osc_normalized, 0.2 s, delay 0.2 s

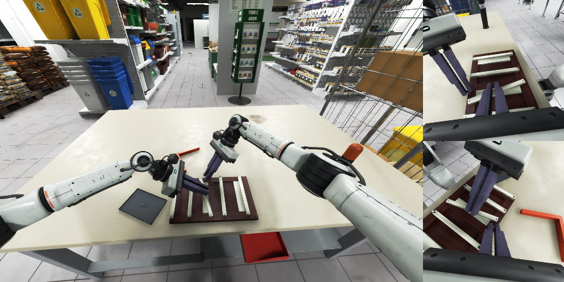R 553 -17 33, -24 49 -84, 90 44 0, 6. L 475 -4 38, -1 -75 -66, -100 1 0, 8. Base. Head -4 38. Camera 156 -6 530, 79 -5 -61, -7 -100 0

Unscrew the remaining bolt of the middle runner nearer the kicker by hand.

[0.000, 0.000, 0.000, 0.000, 0.000, 0.000, 1.00, 0.000, 0.000, 0.000, 0.000, 0.000, 0.000, 0.86, 0.000, 0.000, 0.000, 0.000, 0.000]
